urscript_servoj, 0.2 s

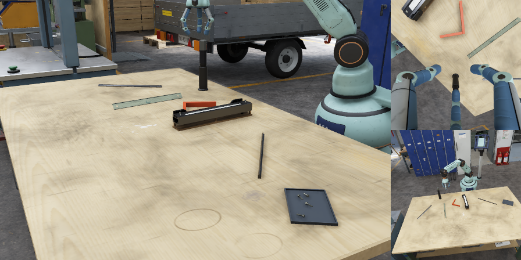R joints 48 24 64 9 84 16, 387 -397 288, 1 0 -100, 43 -90 1, 65, tips 0 -41 147, 35 20 147, -35 20 147. Torso joints 155. Base. Camera 1169 1115 489, -42 -84 -34, -89 46 -1
servoj([0.8410, 0.4256, 1.1114, 0.1511, 1.4708, 0.2844])
rq_move(139)
set_thumb([0.000, -0.041, 0.147])
set_index([0.035, 0.020, 0.147])
set_middle([-0.035, 0.020, 0.147])
set_torso([0.155])
set_base([0.000, 0.000, 0.0000])

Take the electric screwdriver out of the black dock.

servoj([0.9333, 0.4660, 1.0517, 0.1609, 1.5033, 0.4056])
rq_move(137)
set_index([0.036, 0.021, 0.147])
set_middle([-0.035, 0.021, 0.147])
set_base([0.000, 0.000, 0.0001])
